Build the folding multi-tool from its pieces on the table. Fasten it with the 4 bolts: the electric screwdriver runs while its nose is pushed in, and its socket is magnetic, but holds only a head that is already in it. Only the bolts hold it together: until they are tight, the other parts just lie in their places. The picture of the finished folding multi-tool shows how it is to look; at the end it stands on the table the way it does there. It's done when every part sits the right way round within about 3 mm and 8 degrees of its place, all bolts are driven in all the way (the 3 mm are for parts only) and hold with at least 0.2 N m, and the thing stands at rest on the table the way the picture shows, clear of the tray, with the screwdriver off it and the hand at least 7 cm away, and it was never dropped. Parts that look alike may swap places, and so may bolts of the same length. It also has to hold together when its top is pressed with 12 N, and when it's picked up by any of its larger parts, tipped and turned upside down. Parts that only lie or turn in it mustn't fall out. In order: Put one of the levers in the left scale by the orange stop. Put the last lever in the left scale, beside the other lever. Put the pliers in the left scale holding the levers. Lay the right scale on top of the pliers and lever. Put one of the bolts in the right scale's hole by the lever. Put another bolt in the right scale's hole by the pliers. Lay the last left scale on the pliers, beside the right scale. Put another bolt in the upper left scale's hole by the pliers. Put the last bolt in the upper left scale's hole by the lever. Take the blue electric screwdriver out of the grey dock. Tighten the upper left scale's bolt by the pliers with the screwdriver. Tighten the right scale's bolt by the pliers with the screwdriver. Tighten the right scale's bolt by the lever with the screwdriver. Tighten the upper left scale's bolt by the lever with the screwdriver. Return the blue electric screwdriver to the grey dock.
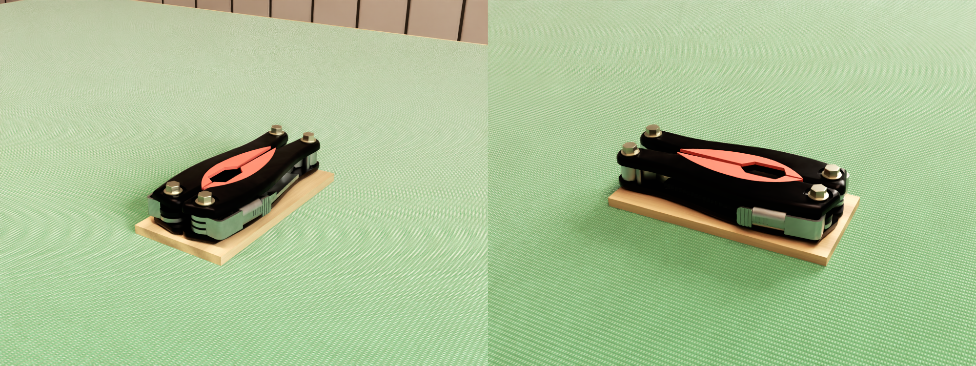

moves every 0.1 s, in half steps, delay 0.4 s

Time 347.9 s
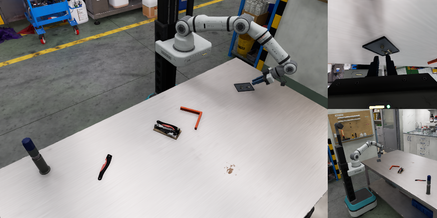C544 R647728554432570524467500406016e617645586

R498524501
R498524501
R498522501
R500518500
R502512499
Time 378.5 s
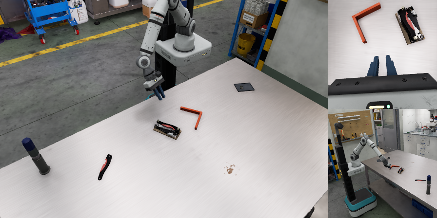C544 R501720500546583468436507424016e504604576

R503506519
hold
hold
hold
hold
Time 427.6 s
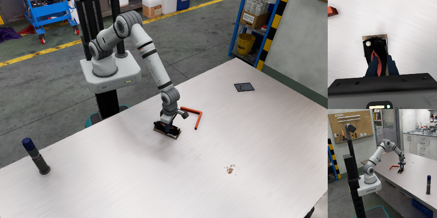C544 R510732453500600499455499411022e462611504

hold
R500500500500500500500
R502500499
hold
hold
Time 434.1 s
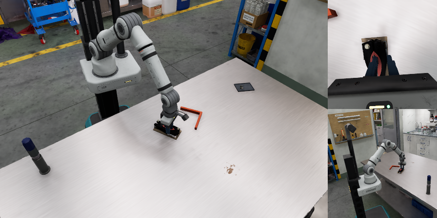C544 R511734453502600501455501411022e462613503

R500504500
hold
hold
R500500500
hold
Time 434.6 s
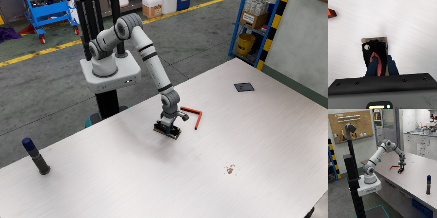C544 R511734452502600501455501411022e462613502

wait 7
R500502500500496500500
R498502501500494500500
hold
R498502501
R498502501500500500500
R497502499500506500500
R499502498499508498500
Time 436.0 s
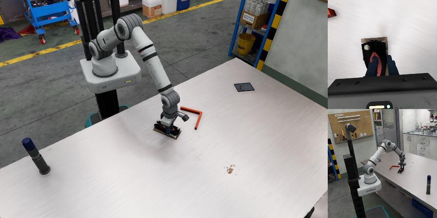C544 R511735452502600501456502410022e462614502

hold
R499502498500498500500
R502502499500492500500
R502502499500490500500
hold
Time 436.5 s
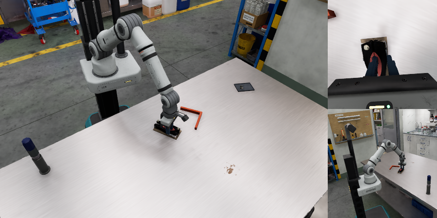C544 R511735453502600501453502412022e462613502

R502502499500500500500
R501502497500508500500
R499500498
hold
R497500499498500501500
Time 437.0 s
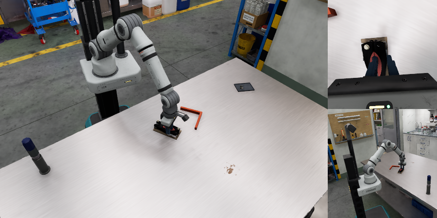C544 R511735452502600501456502410022e462613502

R497500499498496501500
hold
R500502500500498500500
hold
hold
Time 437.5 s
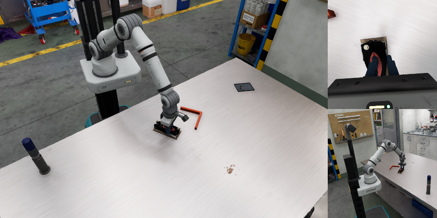C544 R511735452502600501454502411022e462613502

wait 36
R499502498500500500514
R499500498498500501503
R497498499497500502500
hold
hold
hold
hold
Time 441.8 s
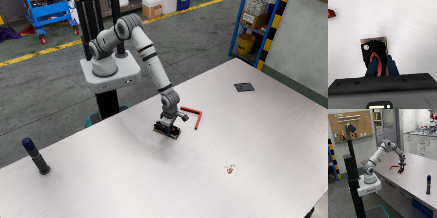C544 R511735452501600500455501411025e462613502

hold
hold
hold
hold
hold
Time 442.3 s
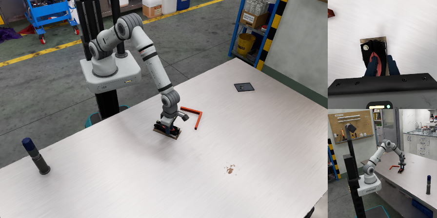C544 R511735452501600499455500411025e463613503

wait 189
R500496500
R499492498
R500482500
R504472502501502497500
R513464508502506496491
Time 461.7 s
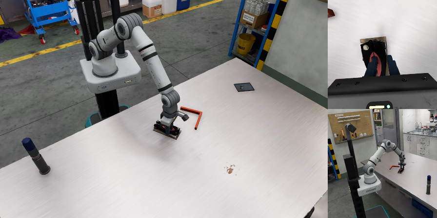C544 R511735452501600499455500411025e462613503

R525458519504514492500
R538456532507522488500
R550460548509530482500
R564468558514536478500
R576474567519542478500
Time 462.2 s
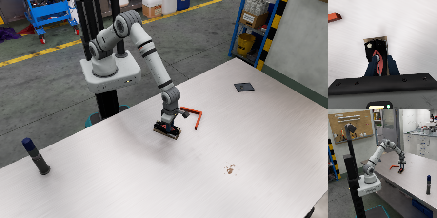C544 R512729453503600500452501412021e461611504

R585476568521546478500
R587478572523546480500
R585480573525546480500
R584482574528546481500
R582484575529546483500
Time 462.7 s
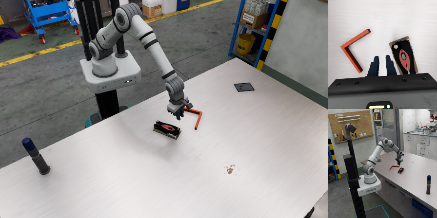C544 R527720467520598508430520431016e461605511

R580488579530544484500
R580492579532544486500
R584496578533544488500
R586498577534542489500
R586498577537542490500
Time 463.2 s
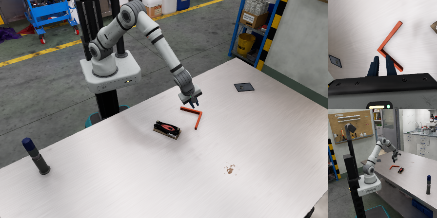C544 R548715485539590517415543470016e465604517

R586498574538542491500
R587502572539542493500
R587506572539540493500
R584506571538540496500
R584502574538538496500
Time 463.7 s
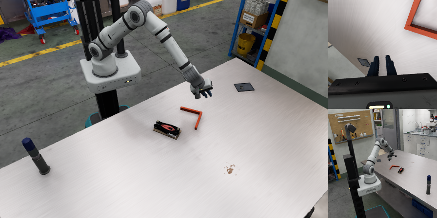C544 R567714503553581524416552512016e473607524

R584504574541538496500
R581508570541538496500
R580512569542538498500
R576518569542536498500
R573526569541534496500
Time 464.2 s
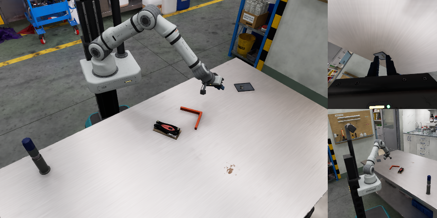C544 R590715523567569528431542560016e483614531

R568532565537530497500
R561538555531524499500
R551538540523518499500
R537536526516512499500
R525528515509508499500
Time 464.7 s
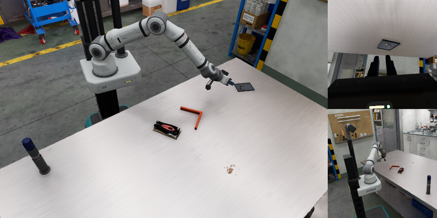C544 R608719539575559529453518586016e493625539

R514522507
R507514503
R501508502
hold
hold
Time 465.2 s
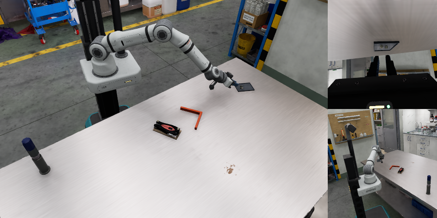C544 R620728548580553528467500594016e500638544

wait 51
R503500501
R509500503500498500500
R521500505
R533502509
R539504512
R539506512
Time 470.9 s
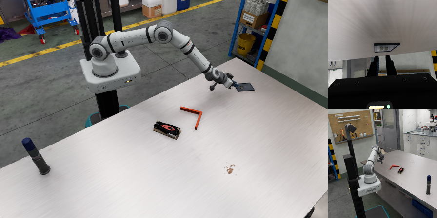C544 R620729549580553528467501594016e501640545

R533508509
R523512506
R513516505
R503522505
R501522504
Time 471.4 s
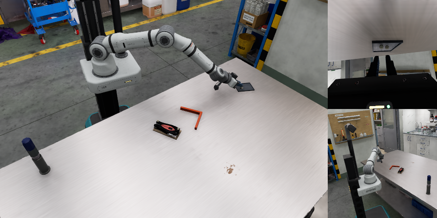C544 R628730551580553528466501594016e504648546

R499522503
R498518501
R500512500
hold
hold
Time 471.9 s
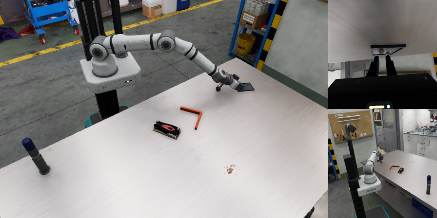C544 R631735552580553528466501594016e505654547

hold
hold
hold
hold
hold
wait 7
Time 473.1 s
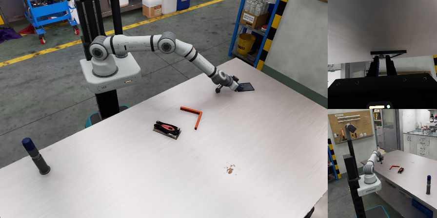C544 R631737553580553528466501594016e506657547

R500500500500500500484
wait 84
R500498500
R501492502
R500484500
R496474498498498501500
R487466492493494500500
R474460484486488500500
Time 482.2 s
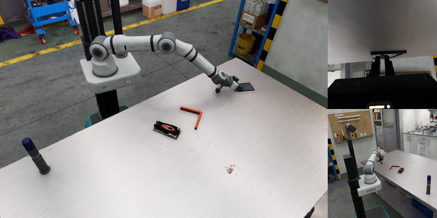C544 R631737553580553528466501594010e506657547

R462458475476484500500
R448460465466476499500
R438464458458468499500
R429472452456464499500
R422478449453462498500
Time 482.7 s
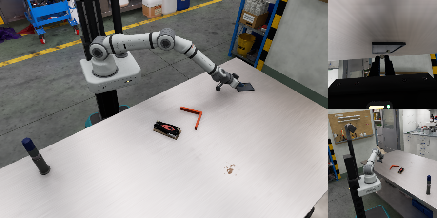C544 R629731551579554529462505593010e504650546

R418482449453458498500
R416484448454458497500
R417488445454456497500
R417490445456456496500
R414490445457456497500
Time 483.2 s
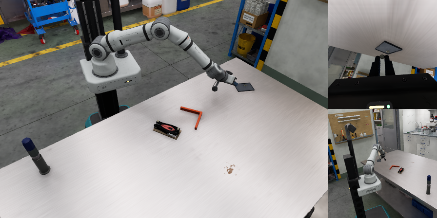C544 R613723540573563528441536572010e497632541

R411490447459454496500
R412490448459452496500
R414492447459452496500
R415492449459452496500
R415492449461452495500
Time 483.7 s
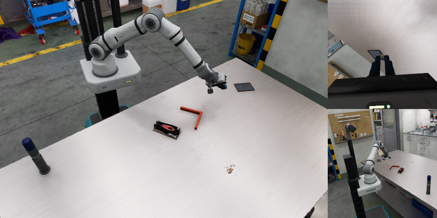C544 R593719527565571528424559528010e487618534

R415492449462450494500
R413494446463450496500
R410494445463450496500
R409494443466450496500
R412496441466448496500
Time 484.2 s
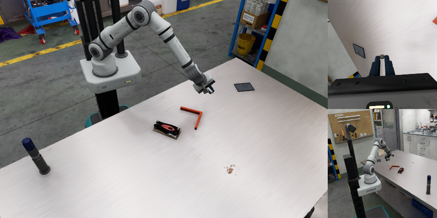C544 R571717514557578527427563474010e476608528

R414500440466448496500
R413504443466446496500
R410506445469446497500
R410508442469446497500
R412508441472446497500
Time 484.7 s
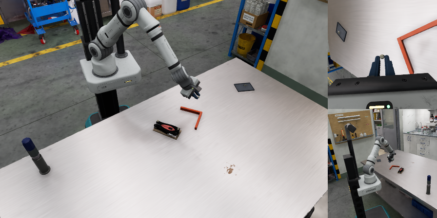C544 R549715500549583526451551429010e465601522

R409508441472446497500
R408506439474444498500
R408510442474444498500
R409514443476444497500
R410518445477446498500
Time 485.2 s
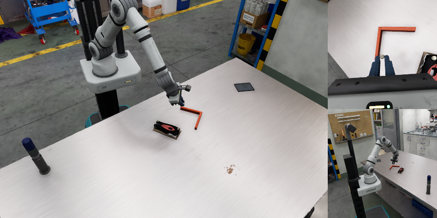C544 R527716486541588524493529404010e455598516

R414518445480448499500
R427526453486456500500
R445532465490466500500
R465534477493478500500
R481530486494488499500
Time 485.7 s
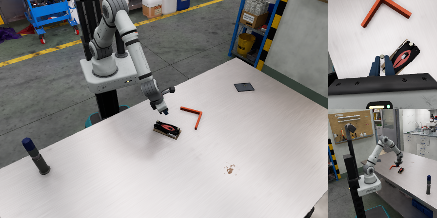C544 R506719472534591523536510407010e446597509

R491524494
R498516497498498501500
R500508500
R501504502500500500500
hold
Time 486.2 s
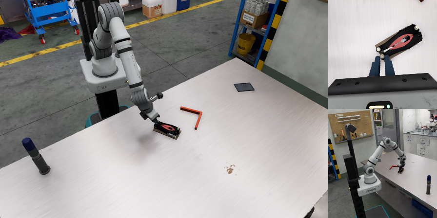C544 R491727463528593523563500422010e443601501

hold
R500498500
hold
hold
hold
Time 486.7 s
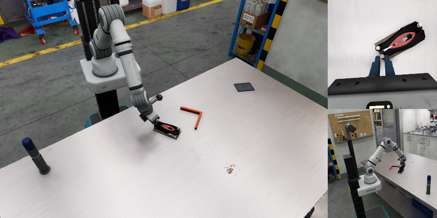C544 R491729462527594522564500423010e444603500

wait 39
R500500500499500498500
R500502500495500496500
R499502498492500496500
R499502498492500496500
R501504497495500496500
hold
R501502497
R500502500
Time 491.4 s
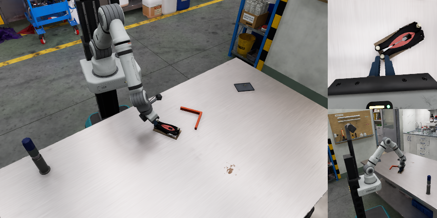C544 R491729462529594520564496423010e444602501

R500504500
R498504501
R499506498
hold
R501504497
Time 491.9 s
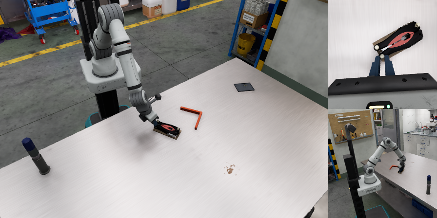C544 R491730462531593518564494423010e443602501

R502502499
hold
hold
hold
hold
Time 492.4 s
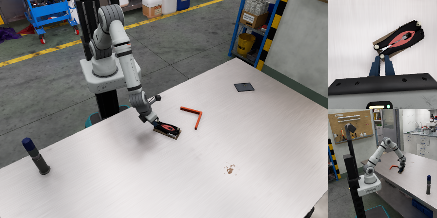C544 R491731462531593518564494423010e444603500

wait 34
R502500499499500498514
R502500499499500498506
hold
hold
hold
hold
hold
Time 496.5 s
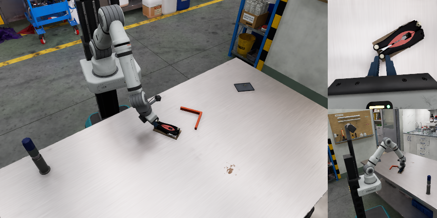C544 R491732461531593518564493423019e444603500

hold
hold
hold
hold
hold
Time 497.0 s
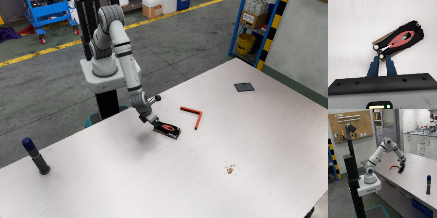C544 R491732461531593518564493423016e444603500

hold
hold
hold
hold
hold
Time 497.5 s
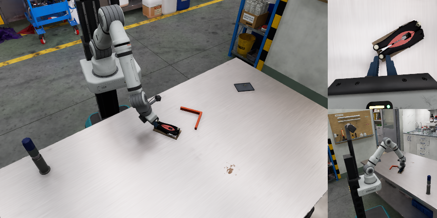C544 R491732461531593518564493423016e444603500

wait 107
R498498501
R498494501
R500486500
R505476504501502502500
R511466509501506502500
R522460519502514503500
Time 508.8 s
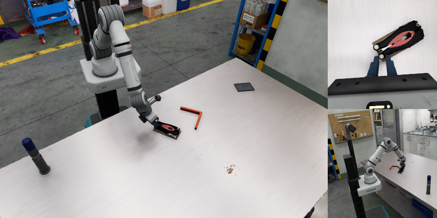C544 R491732461531593518564493423016e444603500

R531456525503522505500
R549458537507532507500
R564464544510542508500
R574472552511548509500
R577480554511552509500
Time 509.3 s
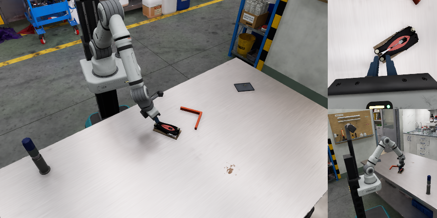C544 R494724464531594517559495419016e443599504

R580482557512554507500
R582484560513556505500
R580486562514556503500
R579488560514556503500
R580490557513556501500
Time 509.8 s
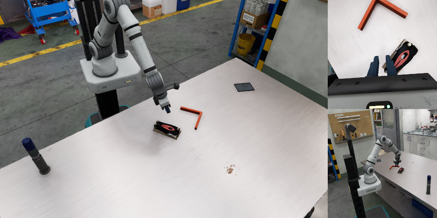C544 R511717476529595512524505403016e448594515

R583492555514558500500
R583494555516558499500
R580494554518558498500
R576496555518558498500
R576496555518558495500
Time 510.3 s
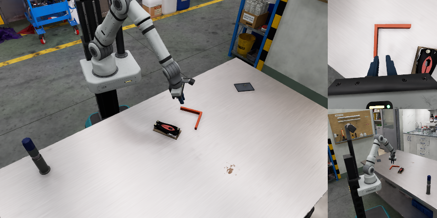C544 R531714491531595508475516404016e456594524

R579498556520558494500
R579500556520558494500
R579500556523558494500
R579500556524556493500
R576498555525556490500
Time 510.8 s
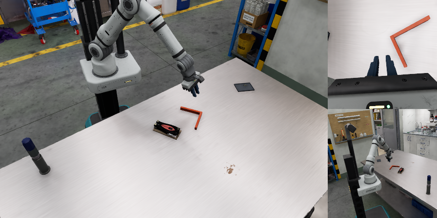C544 R551713504536593505433530432016e465597532

R573498554525556490500
R575496553525556490500
R580496550528554491500
R579500548529554490500
R574504549531554489500
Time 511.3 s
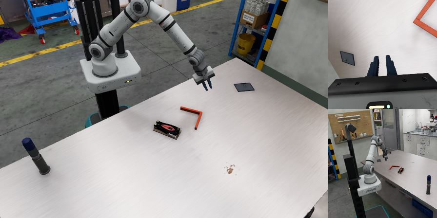C544 R569713517542590503413542473016e474602538

R569508552531552489500
R566508554531552489500
R565508553534550489500
R564506548535550488500
R567506546537548487500
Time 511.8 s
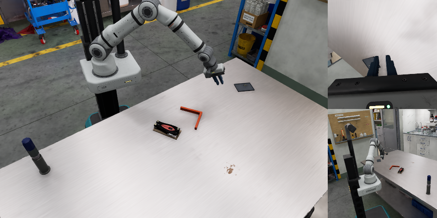C544 R589713531551586502418548531016e483609544

R569510548537548487500
R570514549538548489500
R569518548540546488500
R567520546540544488500
R564522544538540489500
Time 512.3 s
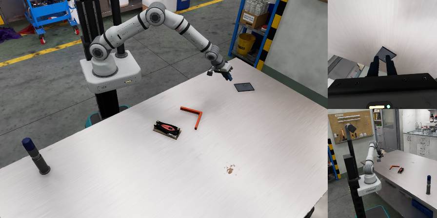C544 R606715544560580503446538575016e491618550

R557526538534534489500
R546532529528526491500
R535532520517518493500
R524530510509510496500
R515524504505504497500
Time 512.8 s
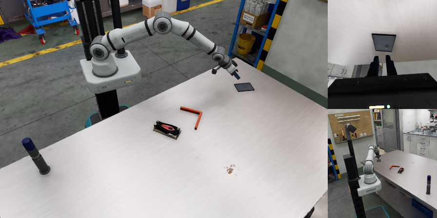C544 R622720555568573504482512598016e499632556

R507518500
hold
R500502500
hold
hold
